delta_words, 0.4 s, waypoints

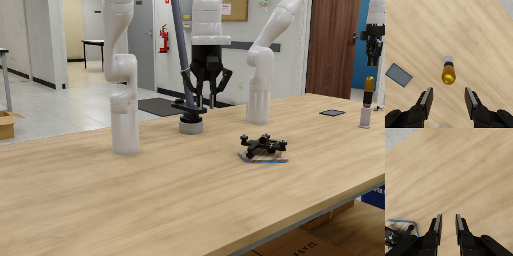R 36 188 982, 0 100 0, -99 0 -14, 22. L 735 148 1608, 0 100 0, -13 0 -99, 50. Camera 1189, 0 26 97, 100 0 0

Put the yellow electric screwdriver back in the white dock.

done
